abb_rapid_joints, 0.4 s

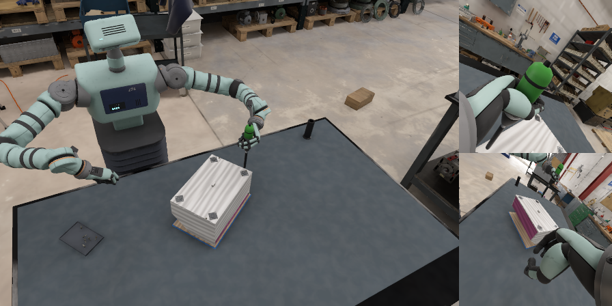R joints 64 63 -41 102 131 -85 8, 470 -151 266, -19 8 -98, 36 93 1, 5, tips 15 27 91, 15 51 92, 6 37 62. L joints 25 73 -3 94 137 -47 49, 550 335 361, 17 -96 -21, -98 -18 7, 0, tips 12 -35 103, 17 -40 104, 4 -37 101. Torso joints 247. Base. Camera 1314 -112 1151, -64 34 -69, 42 90 5
T_ROB_R: MoveAbsJ [64.1,62.7,-41.5,102.3,130.8,-85.0,8.1], vmax, fine, tool0;
T_ROB_R: g_MoveTo 4.6;
T_ROB_R: Set_thumb [15.0,26.8,90.9];
T_ROB_R: Set_index [15.3,51.2,91.8];
T_ROB_R: Set_middle [5.7,36.8,61.7];
T_ROB_L: MoveAbsJ [24.6,72.9,-2.9,94.1,136.9,-46.7,48.9], vmax, fine, tool0;
T_ROB_L: g_MoveTo 0.0;
T_ROB_L: Set_thumb [12.5,-34.6,102.6];
T_ROB_L: Set_index [17.4,-39.6,103.7];
T_ROB_L: Set_middle [3.9,-37.3,101.4];
Set_torso [247.4];
Set_base [0.0,0.0,0.0];

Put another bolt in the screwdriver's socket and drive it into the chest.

T_ROB_R: MoveAbsJ [63.6,63.0,-41.2,103.1,130.2,-84.3,7.8], vmax, fine, tool0;
T_ROB_R: g_MoveTo 4.2;
T_ROB_R: Set_thumb [15.1,26.9,90.9];
T_ROB_R: Set_index [15.3,51.3,91.8];
T_ROB_R: Set_middle [5.7,37.1,61.7];
T_ROB_L: MoveAbsJ [24.7,73.2,-2.8,94.3,136.9,-46.7,49.1], vmax, fine, tool0;
T_ROB_L: Set_thumb [19.5,-53.8,94.4];
T_ROB_L: Set_index [15.5,-20.1,91.9];
T_ROB_L: Set_middle [4.0,-36.1,100.7];
Set_base [0.0,-0.1,0.0];
